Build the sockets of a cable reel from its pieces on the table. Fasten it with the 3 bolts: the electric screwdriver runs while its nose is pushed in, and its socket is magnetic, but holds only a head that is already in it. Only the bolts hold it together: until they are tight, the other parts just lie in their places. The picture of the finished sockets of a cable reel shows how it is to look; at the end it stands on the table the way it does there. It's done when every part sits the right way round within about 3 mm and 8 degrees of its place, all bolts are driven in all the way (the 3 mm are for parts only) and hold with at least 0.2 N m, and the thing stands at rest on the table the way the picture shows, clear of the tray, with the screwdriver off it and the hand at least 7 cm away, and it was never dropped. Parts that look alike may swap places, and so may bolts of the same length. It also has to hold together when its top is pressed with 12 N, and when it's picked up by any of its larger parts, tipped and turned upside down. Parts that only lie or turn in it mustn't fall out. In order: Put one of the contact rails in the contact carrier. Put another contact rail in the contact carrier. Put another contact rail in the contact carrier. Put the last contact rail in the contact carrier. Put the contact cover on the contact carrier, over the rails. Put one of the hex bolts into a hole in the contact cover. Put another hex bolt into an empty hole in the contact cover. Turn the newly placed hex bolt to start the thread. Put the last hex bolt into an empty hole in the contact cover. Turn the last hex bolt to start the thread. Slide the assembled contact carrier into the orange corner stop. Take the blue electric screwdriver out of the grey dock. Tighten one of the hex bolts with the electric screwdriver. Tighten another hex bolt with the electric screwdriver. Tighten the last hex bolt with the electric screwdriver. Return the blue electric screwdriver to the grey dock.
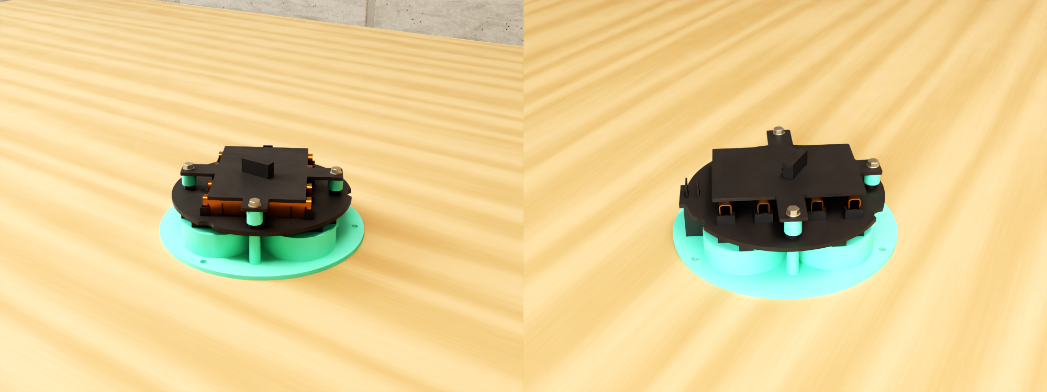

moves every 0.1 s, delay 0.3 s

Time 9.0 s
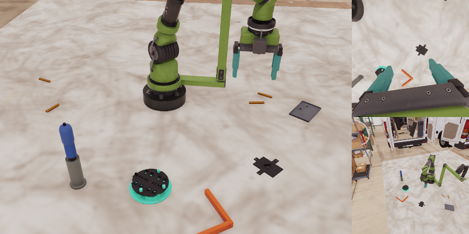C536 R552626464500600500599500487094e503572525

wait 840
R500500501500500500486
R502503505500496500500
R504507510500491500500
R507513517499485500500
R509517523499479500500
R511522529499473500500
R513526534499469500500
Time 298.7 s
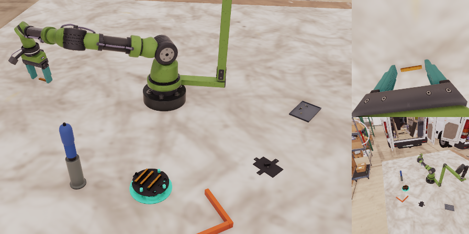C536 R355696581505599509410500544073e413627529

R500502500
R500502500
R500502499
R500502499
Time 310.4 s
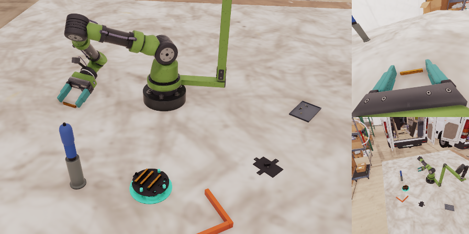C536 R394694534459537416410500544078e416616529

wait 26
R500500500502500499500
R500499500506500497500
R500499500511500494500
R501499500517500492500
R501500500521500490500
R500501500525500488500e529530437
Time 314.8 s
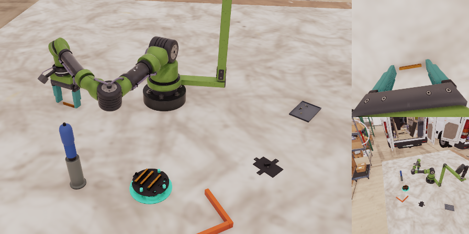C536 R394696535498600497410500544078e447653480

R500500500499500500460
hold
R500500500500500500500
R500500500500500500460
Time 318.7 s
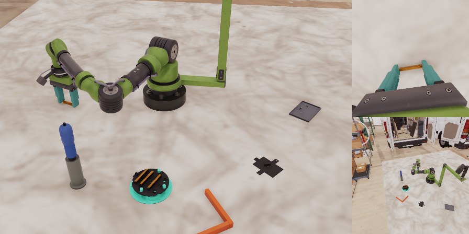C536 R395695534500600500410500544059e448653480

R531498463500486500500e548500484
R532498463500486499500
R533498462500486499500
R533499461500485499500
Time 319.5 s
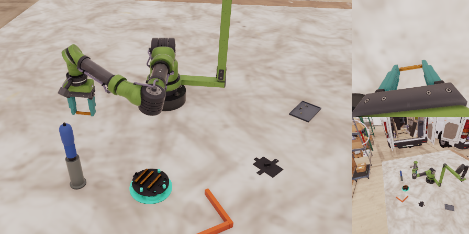C536 R417690508500600501400500509059e483649469

R532498463499485499500
R532499463500486499500
R532499462500486499500
R532498462500485500500e531504514
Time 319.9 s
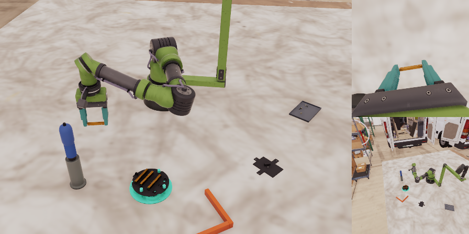C536 R429689493499600501400499490059e504650471

R532497462500485500500
R532498462500486500500
R532498462499486499500
R532497462499485499500
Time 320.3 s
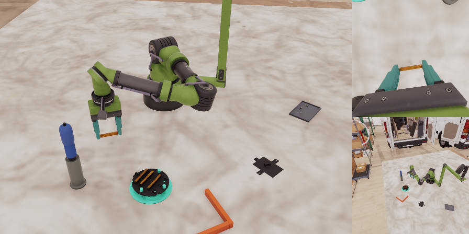C536 R444688475500600501406500467059e520650477

R532497462500485500500
R532498462500486500500e511504508
R533498463499486500500
R533498463499486499500
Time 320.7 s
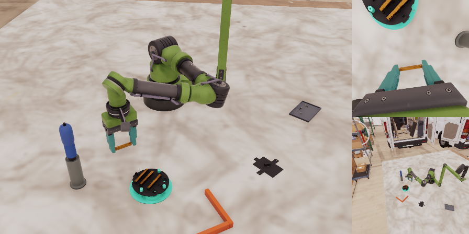C536 R456687461500600501414500450059e529650482

R532498462499485499500
R531497463500486500500
R529497467500487500500
R525499471499489500500e496503498
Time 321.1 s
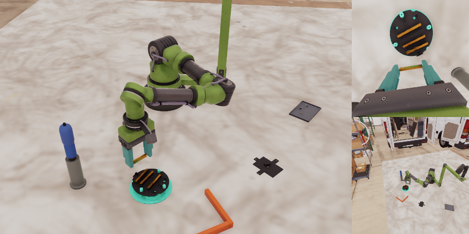C536 R470686445499600501426500432059e533651485

R518503478499492500500
R512506485499495500500
R505506492
R501506497500499499500
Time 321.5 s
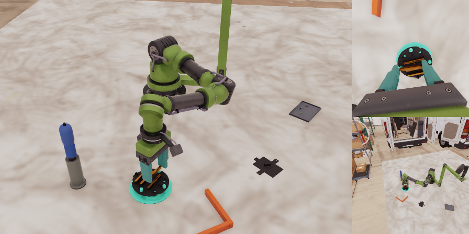C536 R484685429499600501443500418059e533650485

R500505500
R500504500
R500503500
hold
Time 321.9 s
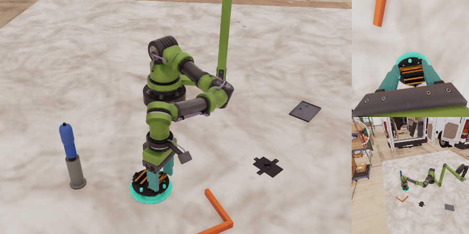C536 R487688424500600500447500415059e532653484

hold
hold
hold
Re503492501
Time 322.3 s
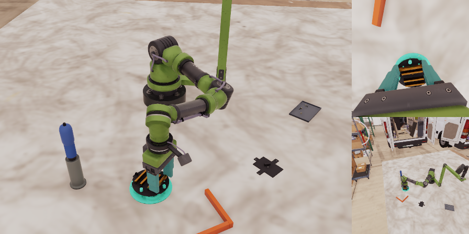C536 R488689424500600501447501415059e531654484

R499500500e507479503
Re508468504
R500499500e506463505
R500499500500500501500e503462505
Re500461505
Re496461505
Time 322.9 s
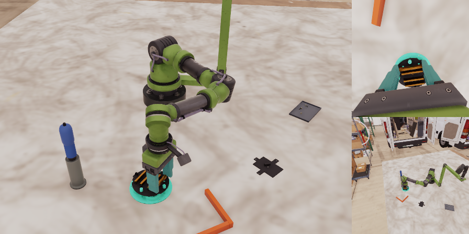C536 R487689424500600500447501415059e533646485

R500500500e492461505
Re489462504
Re485463504
Re482465504
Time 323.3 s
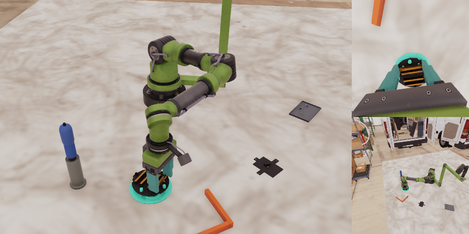C536 R487689424500600500447500415059e533629487

Re480467504
Re478470503
Re476473503
Re474476503
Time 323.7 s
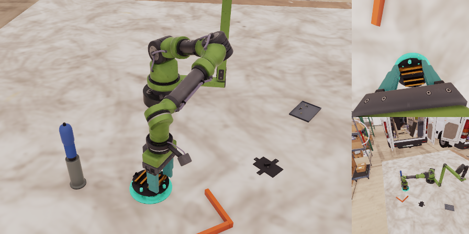C536 R487689424500600500447500415059e527614489

Re473478502
Re473481502
Re473484502
Re473487501
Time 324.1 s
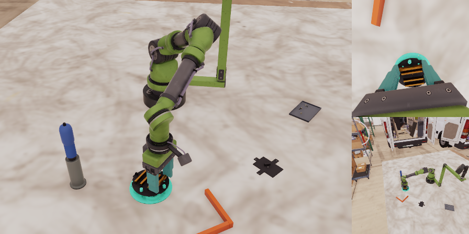C536 R487689424500600500447500415059e517602490

Re473489501
Re473491501
Re474493501
Re481495501
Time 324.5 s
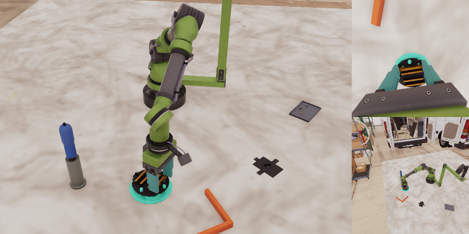C536 R487689424499600500447500415059e505595490

hold
hold
R501500500
hold
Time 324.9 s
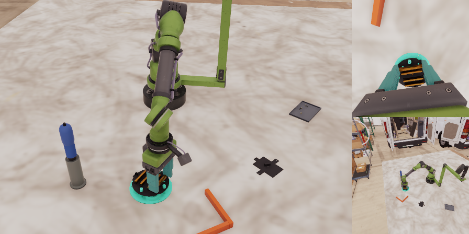C536 R487689424500600500447500415059e495592491

hold
hold
hold
hold
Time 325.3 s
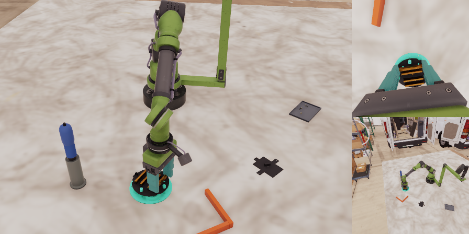C536 R487689424500600500447500415059e495592491

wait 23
R499500500
hold
R499501500
hold
R500502500
R500503500
R500503500
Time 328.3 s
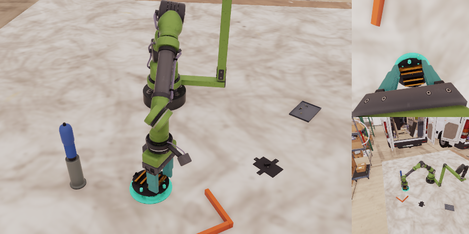C536 R487689424500600500447500415059e495592491

R500502500
R500502500
R500503500
R500504501
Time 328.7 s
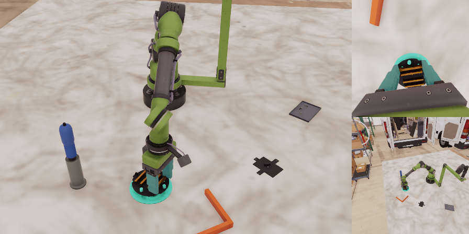C536 R487690424500600500447500415059e495592490

hold
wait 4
Re506503498
hold
hold
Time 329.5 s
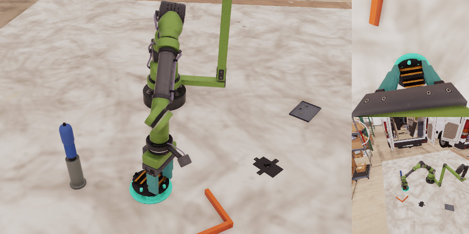C536 R487690424499600499447499415059e495592490

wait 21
R500501501
R500499501
R501499501
hold
R501501500
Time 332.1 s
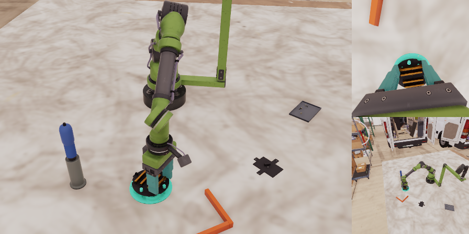C536 R487690424499600499447499415059e496593490

R501502500
R500503500
hold
R500501501
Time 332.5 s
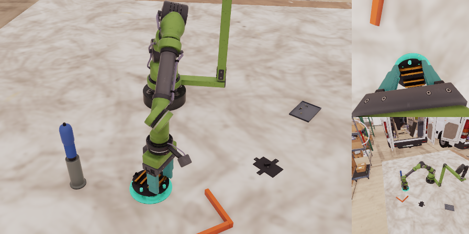C536 R487690424500600500447500415059e497593490

hold
hold
hold
hold
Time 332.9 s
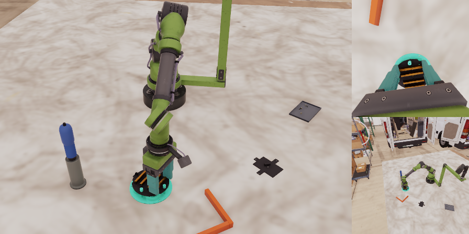C536 R487691425500600500447500415059e497593490

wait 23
R500501500
R500503500
R500503500
R500504500
hold
R500502500
hold
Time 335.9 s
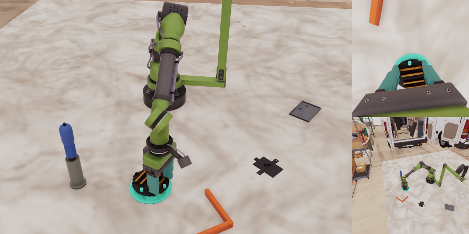C536 R487691425500600500447500415059e496593490

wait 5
Re507502500
hold
hold
R500502500
hold
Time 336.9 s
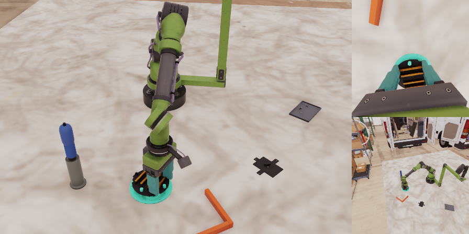C536 R487691425500600500447500415059e497593490

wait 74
R500502500500500500515
R500502500500500500506
hold
hold
R500499500
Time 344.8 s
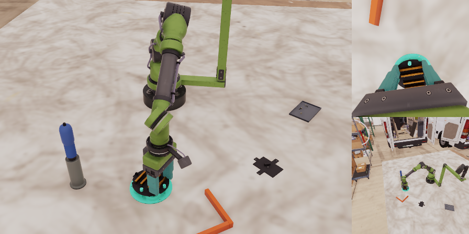C536 R487691425500600500447500415059e498594490

R500493500
R504488501499499500500
R514489504499496500500
R526493509500493500500
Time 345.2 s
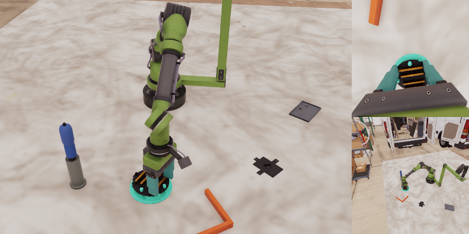C536 R487691425500600501447500415065e498594490

R536497512501490500500
R543500514500489500461
R546501515500488500500
R547501516500488500500
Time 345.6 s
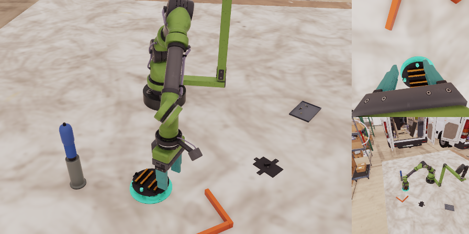C536 R493688426500600500452500412065e500591493

R546502516500488500500
R547502516500488500500
R547501516500487500500
R548500516500487500500
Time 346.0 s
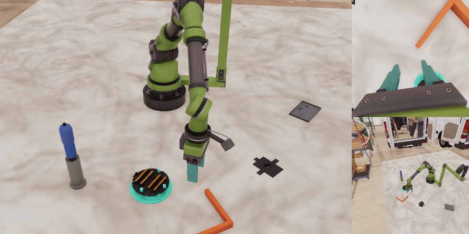C536 R515688434500600500470500405049e507588498

R547501515500488499500
R546502515501488499500
R547502515500488500500
R547501516500488500500
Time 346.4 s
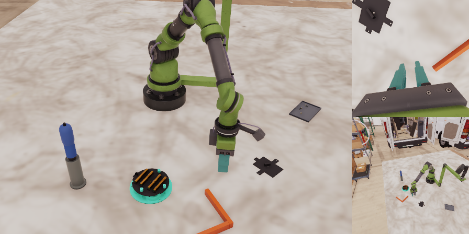C536 R535688440500600499488499401026e514588502

R546501515500488500500
R542502513500489500500
R535503511500491500500
R526505509500493499500
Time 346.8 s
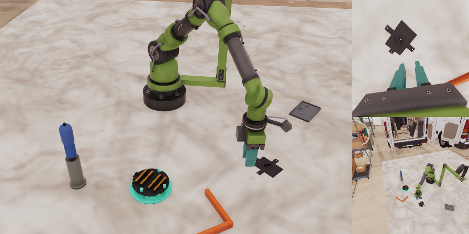C536 R555689447500600500506500400026e522590505

R514508505500496499500
R505510502
hold
R500502500500500500500
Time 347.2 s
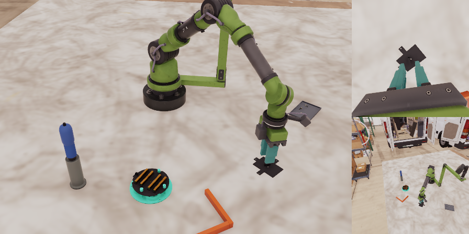C536 R568691451500600500519500402026e528594506

hold
hold
R500500500
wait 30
R500501500500500500491
R500505501
R500509501
R500509501
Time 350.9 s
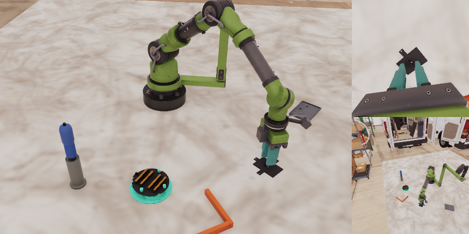C536 R569693451500600500519500402026e529595505

R500507500
R500505500
R500504500
R500504500
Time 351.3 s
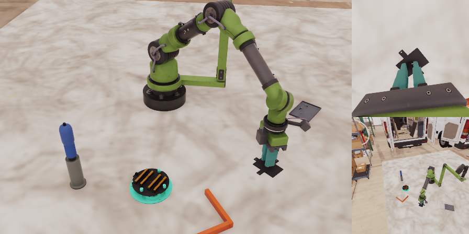C536 R569695452500600500519500402017e530596504

R500503500
hold
hold
R500500500500500500482
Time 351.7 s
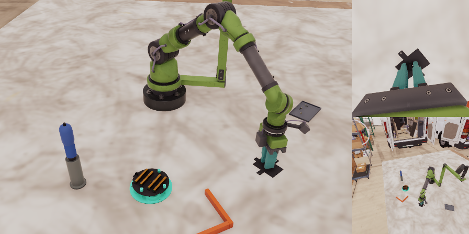C536 R569698452500600500519500402017e530597504

hold
hold
hold
hold
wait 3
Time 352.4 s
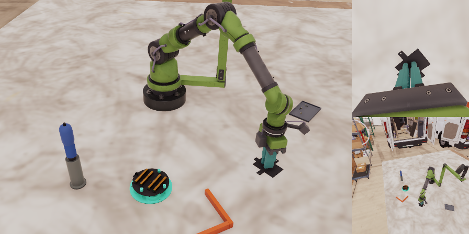C536 R569698452500600500519500402005e530597504

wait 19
R500495500
R499489500500499500500
R493485498500491500500
R484484495500482500500
R474488493501472500500
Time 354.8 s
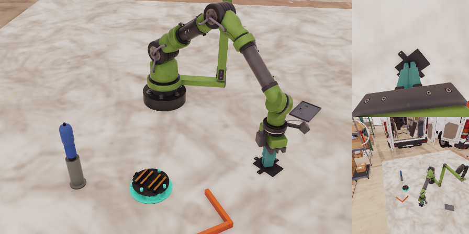C536 R569697452500600500519500402004e530597504

R466493491500463501500
R462496490500458500500
R461497489500456500500
R461497489500456500500
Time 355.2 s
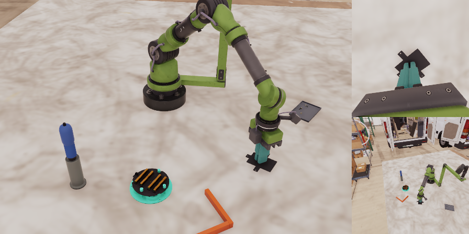C536 R561691449500600500549500413004e524593504

R461496490500455500500
R460496490500455501500
R460497489500456501500
R461497489501456500500
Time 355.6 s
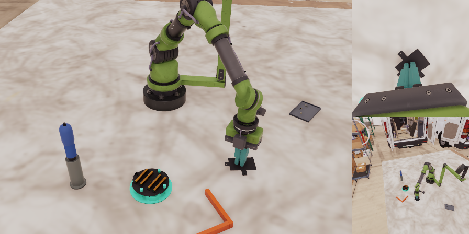C536 R544690445500600500591500460004e512588500

R461496490501455500500
R461496490500455500500
R461496489500455500500
R461496489500456501500
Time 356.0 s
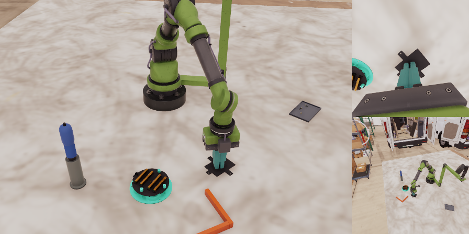C536 R529688441500600500599500516004e500586498

R461496490500456501500
R461496489500455500500
R460496488500455500500
R460497489500455500500
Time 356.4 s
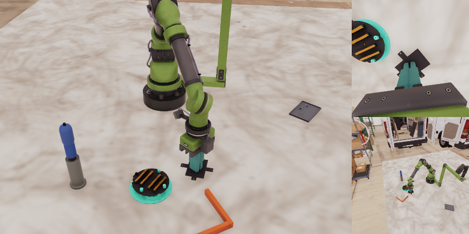C536 R510686436499600500563500578004e489586497

R462497490500456500500
R465497490500460500500
R469497492500464500500
R476501494500473500500
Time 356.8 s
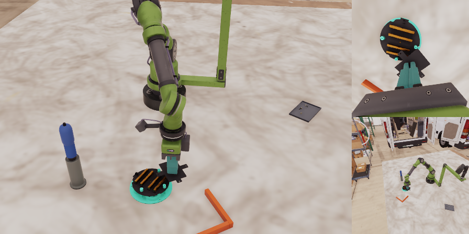C536 R493685431499600500502500600004e478587496

R484506496500482500500
R492508498500491500500
R498507500
R500506500
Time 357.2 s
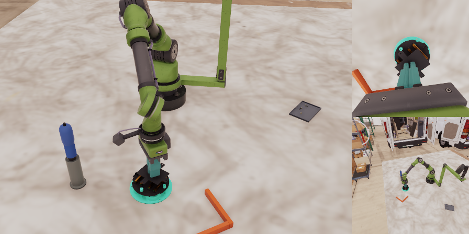C536 R482684428500600500459500591004e469589495

R500505500
hold
hold
R501500500
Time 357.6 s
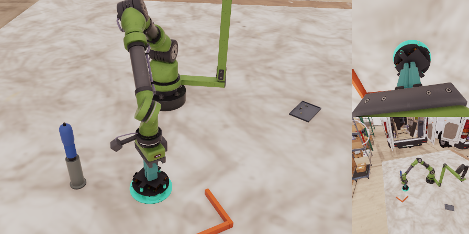C536 R480688428500600500452500588004e468591494

hold
R500500500500499500500
hold
hold
hold
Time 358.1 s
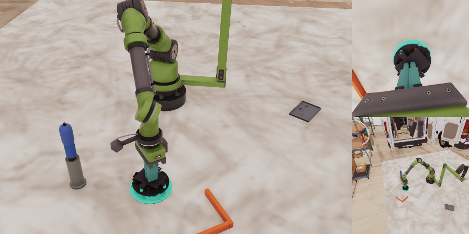C536 R481688428500600500452500588004e468591494

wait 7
R500501501
hold
R500502500
R500502500
R500503500
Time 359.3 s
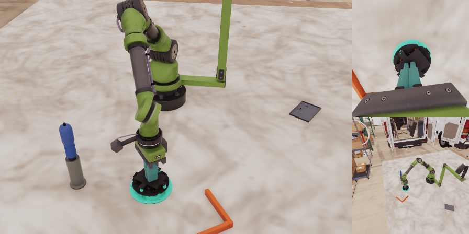C536 R480688428500600500452500588004e468591494

hold
hold
hold
hold
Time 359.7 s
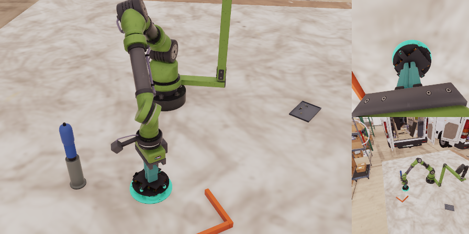C536 R480689428500600500452500588004e468592494

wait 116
R500500500500500500514
R500500500500500500511
hold
hold
hold
hold
R500497500
R500491500
